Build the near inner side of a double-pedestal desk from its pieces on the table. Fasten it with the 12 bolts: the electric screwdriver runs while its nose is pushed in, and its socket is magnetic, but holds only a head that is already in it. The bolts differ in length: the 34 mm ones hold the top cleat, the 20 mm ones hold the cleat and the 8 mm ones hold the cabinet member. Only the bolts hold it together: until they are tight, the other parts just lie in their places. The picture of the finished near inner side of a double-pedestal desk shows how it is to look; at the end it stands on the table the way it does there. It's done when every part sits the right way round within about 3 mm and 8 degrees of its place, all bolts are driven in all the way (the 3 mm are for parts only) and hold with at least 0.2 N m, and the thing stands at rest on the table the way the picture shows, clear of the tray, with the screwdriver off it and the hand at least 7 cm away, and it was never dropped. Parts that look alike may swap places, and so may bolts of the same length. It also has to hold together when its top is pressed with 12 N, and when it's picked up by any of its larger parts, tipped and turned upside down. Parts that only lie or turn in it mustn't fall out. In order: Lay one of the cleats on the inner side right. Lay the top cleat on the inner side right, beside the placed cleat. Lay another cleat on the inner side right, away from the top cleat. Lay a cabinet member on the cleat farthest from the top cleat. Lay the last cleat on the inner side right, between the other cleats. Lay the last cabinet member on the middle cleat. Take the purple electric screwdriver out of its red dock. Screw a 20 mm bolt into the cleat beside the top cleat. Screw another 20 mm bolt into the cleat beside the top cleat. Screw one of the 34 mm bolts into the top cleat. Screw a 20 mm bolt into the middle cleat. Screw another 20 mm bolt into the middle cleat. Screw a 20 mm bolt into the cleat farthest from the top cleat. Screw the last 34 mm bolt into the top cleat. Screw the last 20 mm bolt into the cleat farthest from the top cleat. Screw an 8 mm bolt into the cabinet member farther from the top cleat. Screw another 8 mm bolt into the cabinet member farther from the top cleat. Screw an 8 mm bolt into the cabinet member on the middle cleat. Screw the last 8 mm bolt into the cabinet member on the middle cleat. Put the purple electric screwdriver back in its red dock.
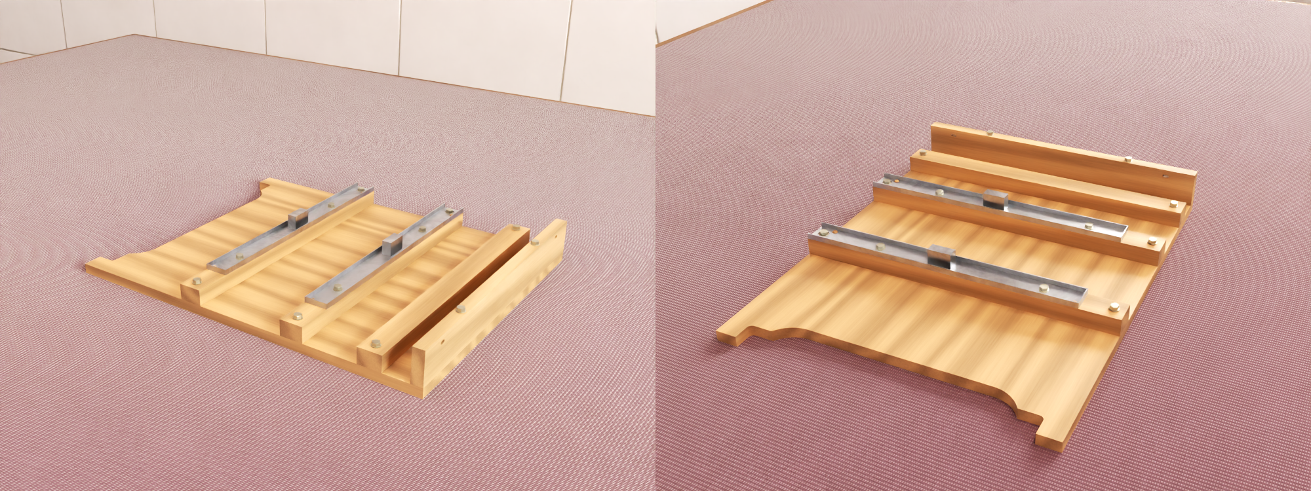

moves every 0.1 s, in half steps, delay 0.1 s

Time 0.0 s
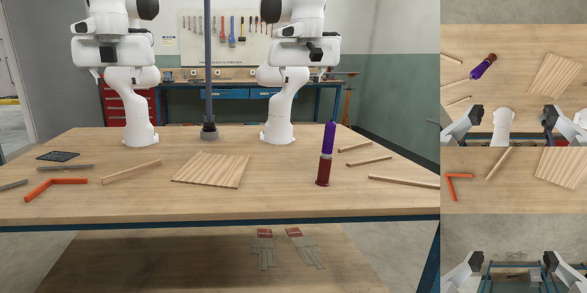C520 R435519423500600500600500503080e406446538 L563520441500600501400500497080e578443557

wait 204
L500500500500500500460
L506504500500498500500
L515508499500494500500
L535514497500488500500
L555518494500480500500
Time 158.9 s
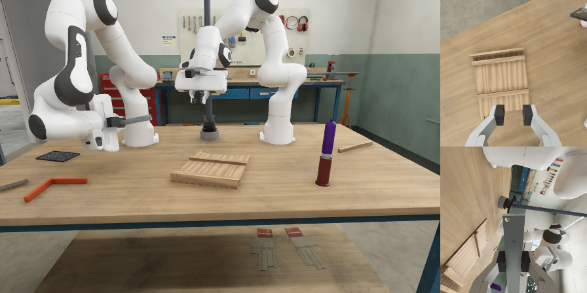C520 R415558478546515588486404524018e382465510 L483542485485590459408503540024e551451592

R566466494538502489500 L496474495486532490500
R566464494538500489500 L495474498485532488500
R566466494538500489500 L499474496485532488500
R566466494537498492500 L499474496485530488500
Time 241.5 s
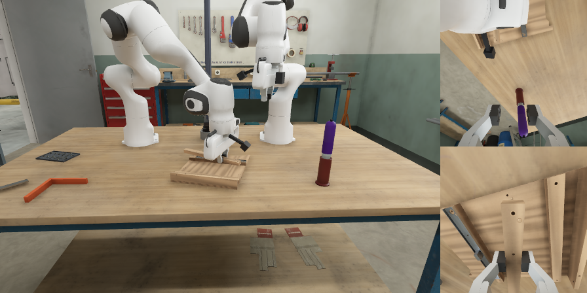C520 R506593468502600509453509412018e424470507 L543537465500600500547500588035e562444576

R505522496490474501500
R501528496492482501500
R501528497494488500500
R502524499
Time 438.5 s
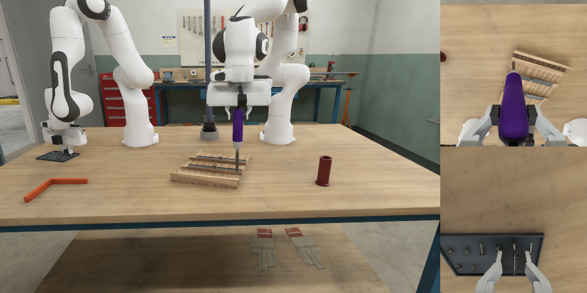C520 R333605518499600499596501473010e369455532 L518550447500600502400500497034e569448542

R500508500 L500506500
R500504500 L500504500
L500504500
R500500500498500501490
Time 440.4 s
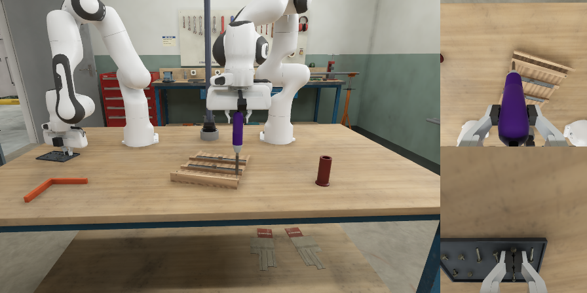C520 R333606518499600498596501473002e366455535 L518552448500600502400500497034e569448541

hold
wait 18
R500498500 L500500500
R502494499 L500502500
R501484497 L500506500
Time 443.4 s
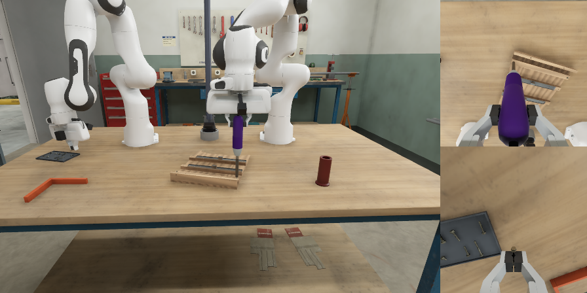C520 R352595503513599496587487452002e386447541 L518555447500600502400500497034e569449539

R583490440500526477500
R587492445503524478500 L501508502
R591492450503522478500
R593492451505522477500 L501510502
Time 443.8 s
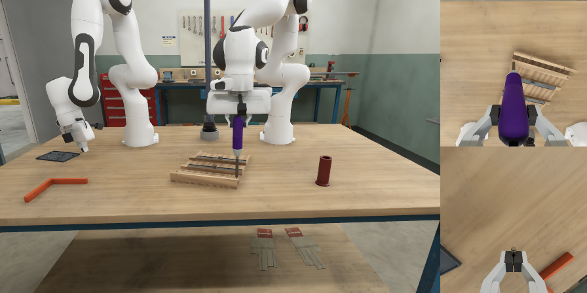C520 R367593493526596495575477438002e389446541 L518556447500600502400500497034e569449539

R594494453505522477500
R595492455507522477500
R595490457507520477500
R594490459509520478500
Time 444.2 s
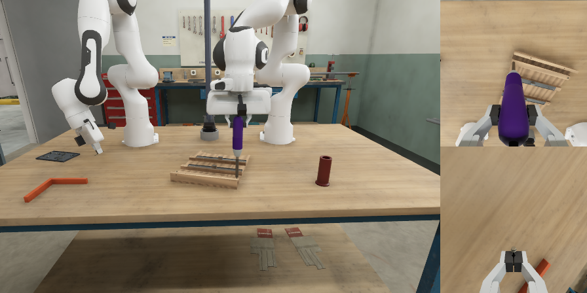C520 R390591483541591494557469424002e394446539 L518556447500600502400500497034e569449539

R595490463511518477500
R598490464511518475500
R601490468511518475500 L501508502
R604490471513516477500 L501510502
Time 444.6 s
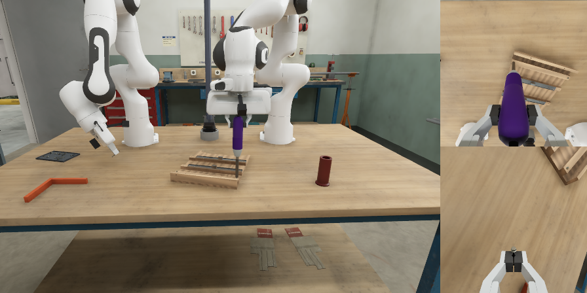C520 R407589476553585494543468416002e397447536 L518556447500600502400500497034e569449539

R607488472513516477500
R605488475514516478500 L500510500
R603488480516514478500
R602488484518514477500
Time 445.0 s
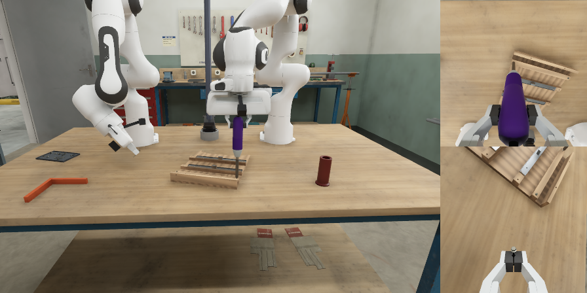C520 R429587471565576496527472408002e400448533 L518556447500600502400500497034e569449539

R603490486517514475500
R604492490517512475500
R605496492519512476500
R606496495520512478500 L503510501
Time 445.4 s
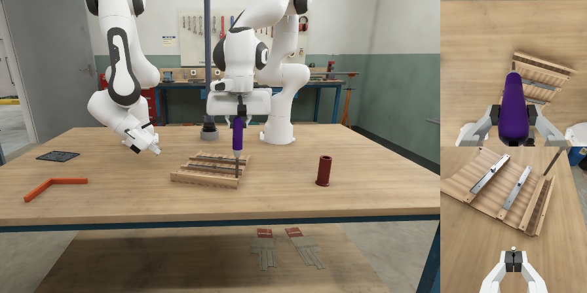C520 R454585469577563499513483402002e405451526 L518556447500600502400500497034e568449539

R606496500522510478500
R594492504520508478500e506520468
R580490504517508482500
R558490501512506485500
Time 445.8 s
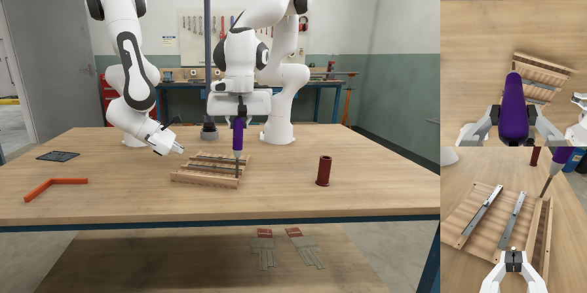C520 R473584469585552503505496400002e407455520 L518557447500600502400500497034e569449539

R538492500508502491500 L500510500
R516496499504502494500 L498510501
hold
hold
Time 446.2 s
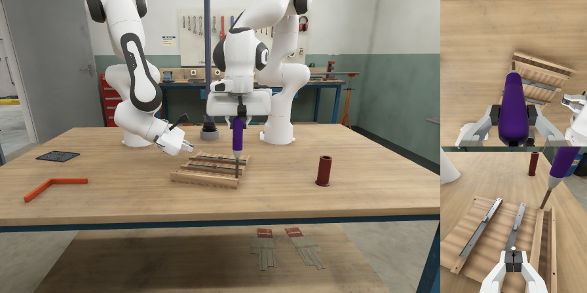C520 R478582470588548503504500400002e408456518 L518557447500600502400500497034e568449539

L501510502
hold
L500510500
hold
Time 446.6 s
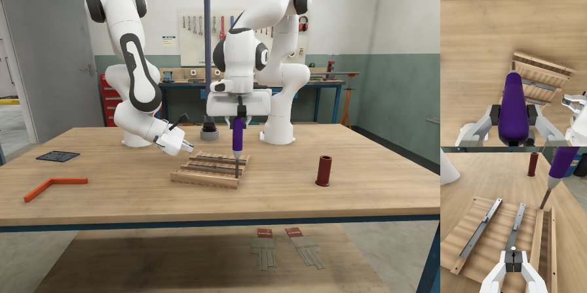C520 R478582470588548503503500400002e407456518 L518557447500600502400500497034e568449539

hold
L501510502
hold
hold
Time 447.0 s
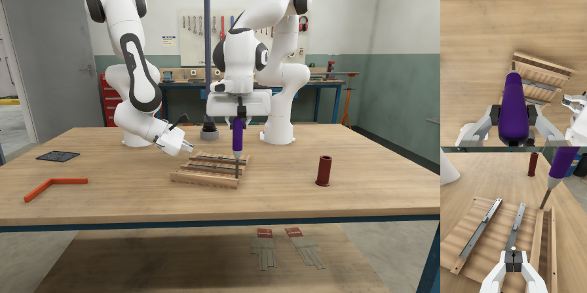C520 R478582470588548503503500400002e407456518 L518557447500600502400500497034e568449538

hold
hold
hold
hold
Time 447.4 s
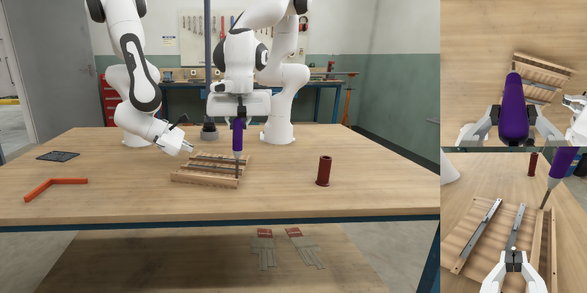C520 R478582469588548503503500400002e407456518 L518557447500600502400500497034e568449538

hold
hold
hold
hold
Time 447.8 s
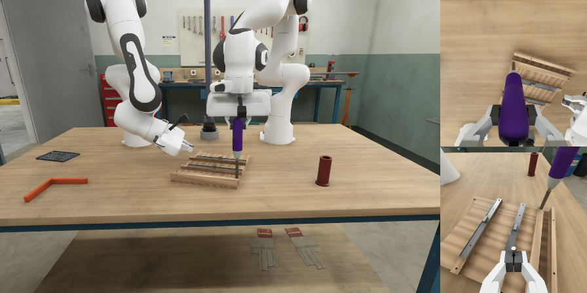C520 R478582469588548503503500400002e407456518 L518557447500600502400500496034e568449538

hold
hold
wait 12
L500506500
L501504502
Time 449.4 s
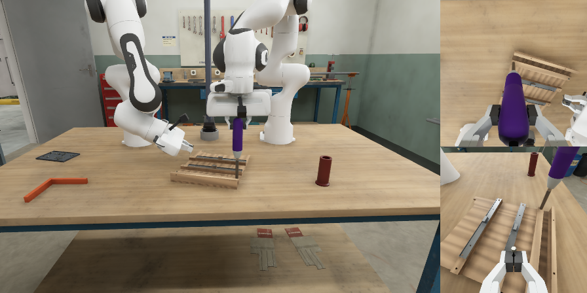C520 R478582469588548503503500400002e407456518 L518557447500600502400500497034e568449538

L501502502498500501500
L506502504497500503500
L511502509494500508500
L522502516491500516500
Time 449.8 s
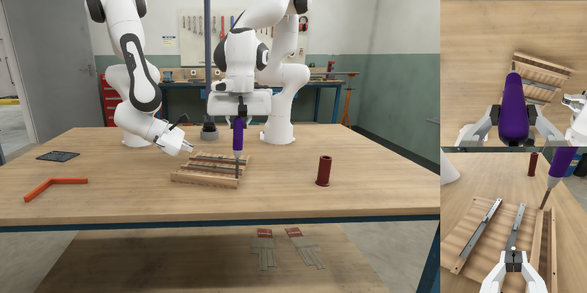C520 R478582470588548503503500400002e407456518 L519557448497600500400497497034e569448541

L531504523487500519500
L536506526485500524500
L539510527484500527500
L541512526484500527500
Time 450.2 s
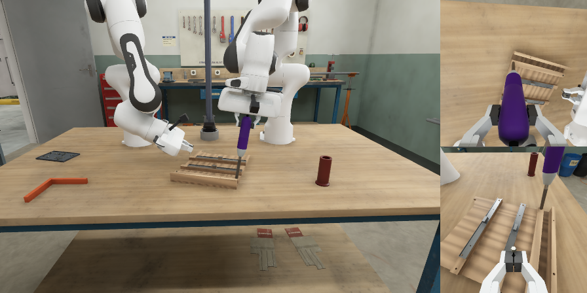C520 R478582469588548503503500400002e407456518 L527558453480597489402479499034e572445550

L543514526484500527500
L540516524487500523500
L537514521489500518500
L530508519491498516500
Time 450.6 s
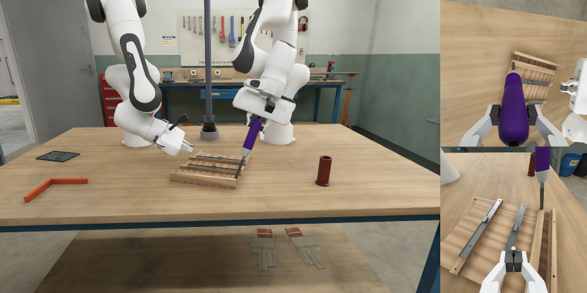C520 R478583469588548503503500400002e407456518 L534560457463591479407463502034e573444554

L520496516493498511500
L507482514498500505500
L492468513503502501500
L469456515508502499500
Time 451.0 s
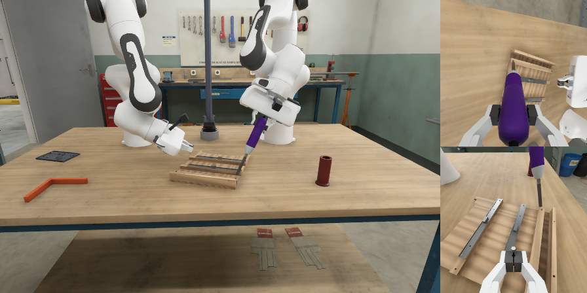C520 R478583469588548503503500400002e407456518 L537558461457587476410457503034e574443561

L446448516511502501500
L428444518513504500500
L418444520515504499500
L414444521515504501500
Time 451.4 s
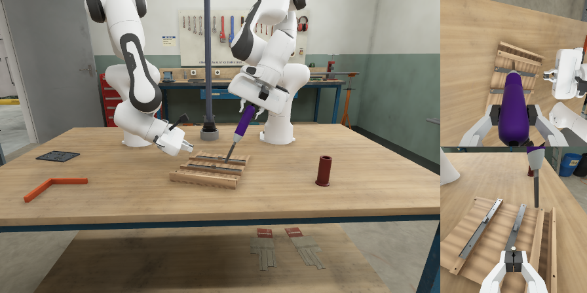C520 R478582469588548503503500400002e407456518 L523547465458590485409458500034e573442568

L414444521515504501500
L418446520513504502500
L426454519513504500500
L442464516511504501500
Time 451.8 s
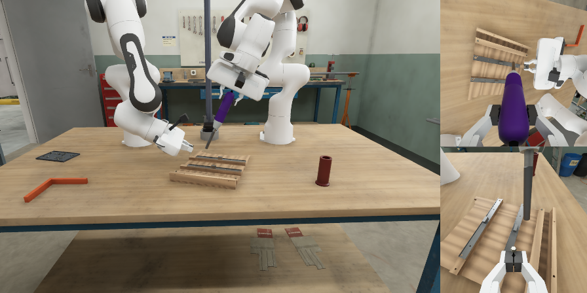C520 R478582469588548503503500400002e407456518 L508538469459591495409458498034e573443570

L459476510507502502500
L479484505
hold
L498496501
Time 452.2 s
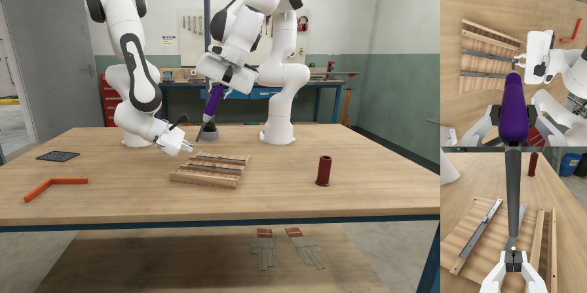C520 R478582470588548503503500400002e407456518 L500533471459591499409459497034e572443569

L500500500501500502500
hold
hold
hold
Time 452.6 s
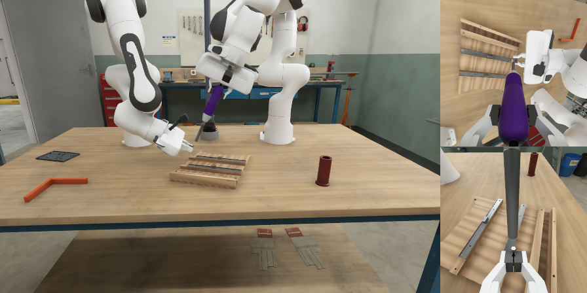C520 R478582469588548503503500400002e407456518 L500533471458591499409458497034e572443569

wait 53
R500500500500500500505
R502498499
R504496499
R506492500
R507488502
R507484502
R507486502
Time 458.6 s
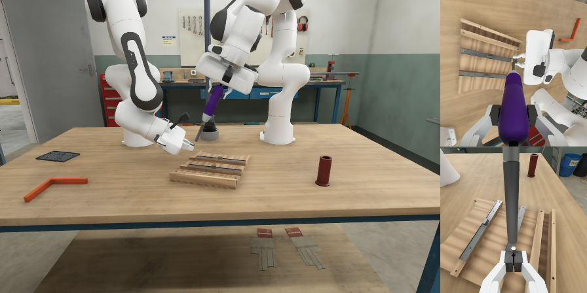C520 R480581470588548503503500400002e408455520 L500533471458591499409458497034e572443569

R505486502
R504488501
R504488499
R506490500
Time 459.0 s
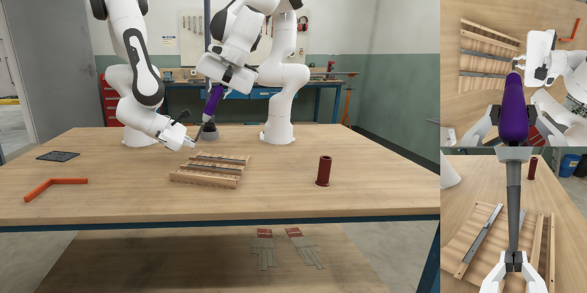C520 R480578470588548503503500400002e408454522 L500533471458591499409458497034e572443569

R506490500
R506490500
hold
R504492501500498500490
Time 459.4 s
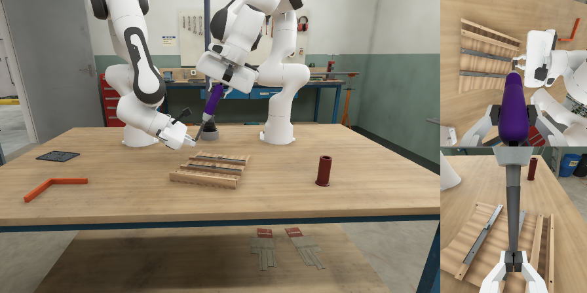C520 R481577470588548503503500400000e409453524 L501533470458591499409458497034e572443569

hold
hold
R502498499
R502500499
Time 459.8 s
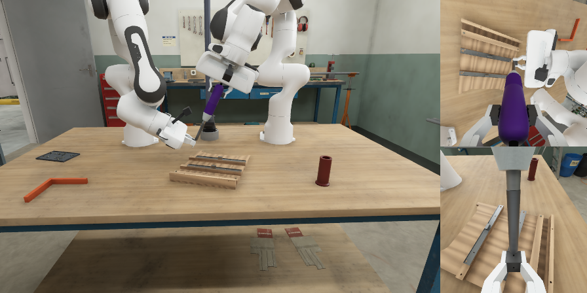C520 R481576470587548504504501400000e409453524 L501533471458591499409458497034e572443570

R500502500
R500502500
R500502500
hold
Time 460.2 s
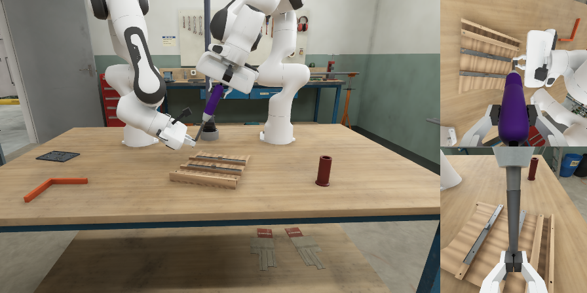C520 R481577470588548504504501400002e409453523 L501533471458591499409458497034e572443569

R500500500500500500505
hold
hold
hold
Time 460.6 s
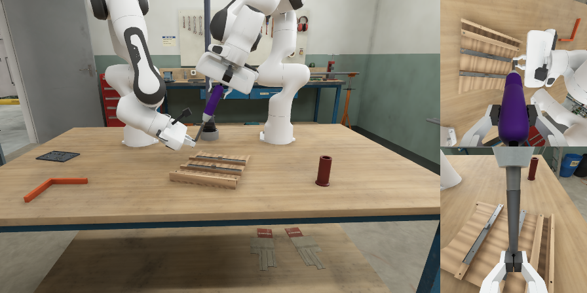C520 R481577470588548504504500400002e409453523 L501533471458591499409458497034e572443569

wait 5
Re510498503
hold
hold
hold
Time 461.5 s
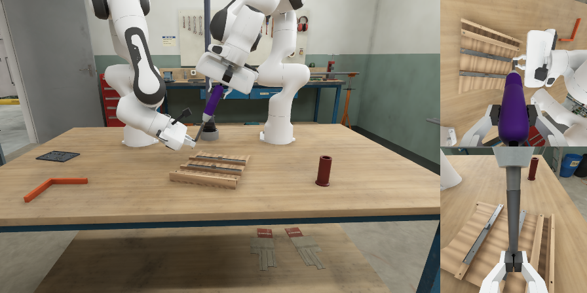C520 R481577470588548504504501400002e410453523 L500533471458591499409458497034e572443569

hold
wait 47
R500500500500500500514
R500500500500500500508
hold
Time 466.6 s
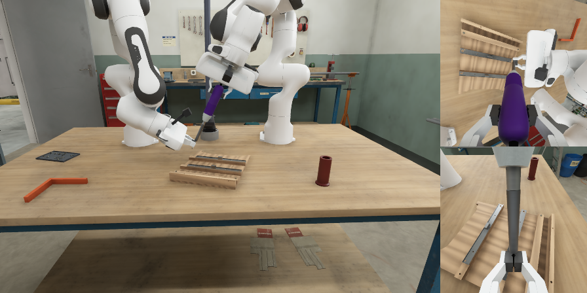C520 R481577470588548504504500400002e410453523 L501533471458591499409458497034e572443569

L499498498
hold
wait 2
R498498501
R494496500
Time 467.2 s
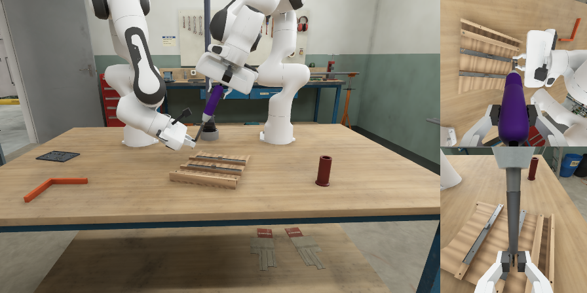C520 R481577470588548504504500400010e410453523 L500533471458591499409458497034e572443569

R487492498
R474490498
R462486500498500501500
R446488502493498504500 L494500494501500496500
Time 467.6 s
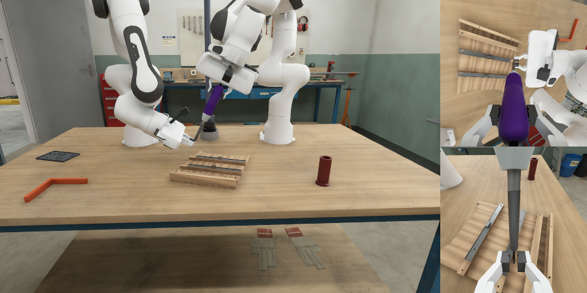C520 R478576470588548504504501400010e409452525 L500533471457590499410457497034e572443569

R432494504489496510500 L483500487499500492500
R417500509486492515500 L464502476499500485500
R410504514483490518500 L445502464499500479500
R401506515482488521500 L433506453501500472500
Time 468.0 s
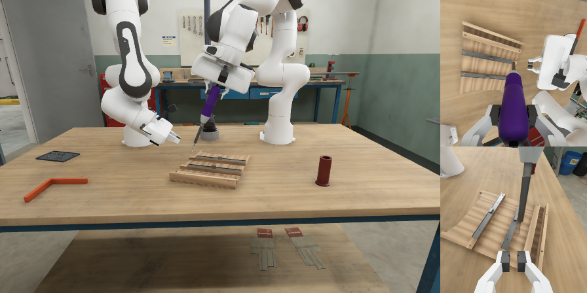C520 R462575471583555502508492401010e406448534 L495534467466594499406466497034e569443560

R397506514480488522500 L423506448500502470500
R395506515480486522500 L422508446501502472500
R395508519482486523500 L426512449500500475500
R393510522482486523500 L442516459499500479500
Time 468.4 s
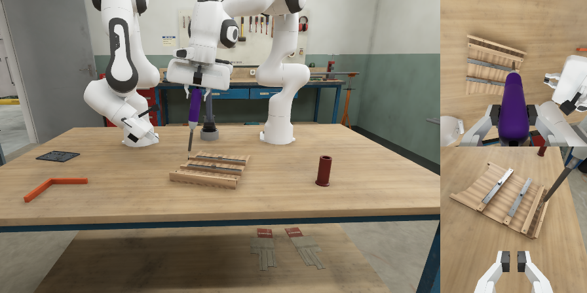C520 R443575474575566500517481403010e404445541 L482535457486599501401487497034e565448543

R396514523484484522500 L457518472499500484500
R398518524484484522500 L476516485
R400518528485484524500 L490512495499500498500
R400514530487482523500 L497506499
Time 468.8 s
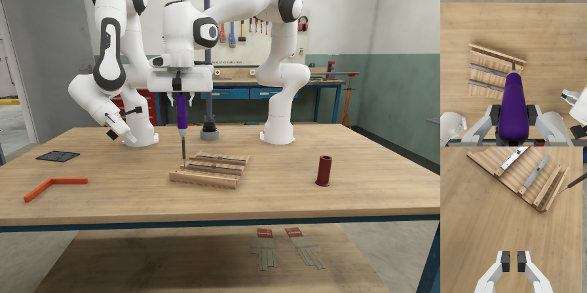C520 R419579479563578499533472410010e401444548 L472540451500600500400500496034e558456530

R398510530487482523500
R397512533487482523500
R398512537489480523500
R401516538491480522500
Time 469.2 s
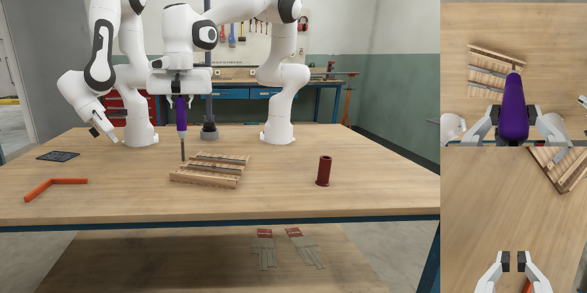C520 R397581486550587498549470418010e399443552 L472541451499600500400499496034e558456529

R400518534491480522500 L500498500499502498500
R400520534491478522500
R399520539491478524500 L500498500500500500500
R402520542491478524500
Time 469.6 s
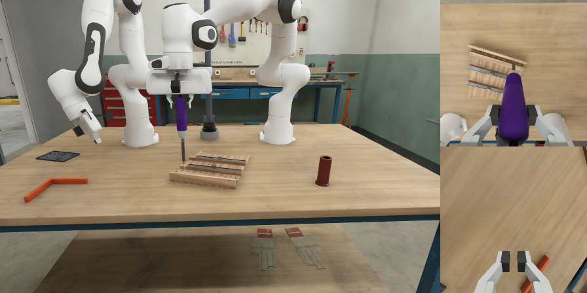C520 R379584493539592498563472428010e396443552 L472541451500600500400500497034e558456529

R402520542493478523500
R404520539495476523500
R404520541495476523500
R405524545495476523500
